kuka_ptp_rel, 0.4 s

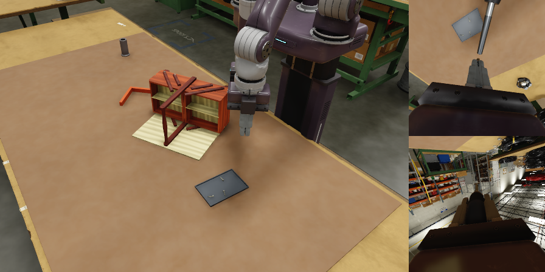R joints -48 37 53 97 0 -89 0, 384 167 302, 67 73 -13, -74 67 0, 34. L joints 12 34 20 87 0 38 36, 486 280 294, 0 0 -100, -74 67 0, 2. Torso joints 849. Base. Camera 944 729 802, -45 -62 -64, -80 59 0

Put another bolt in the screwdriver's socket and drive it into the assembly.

R: GRIP(0.0)
L: PTP_REL {A1 -0.93, A2 -1.55, A3 0.70, A4 1.98, A5 0.86, A6 -0.46, A7 0.21}
L: GRIP(0.0)
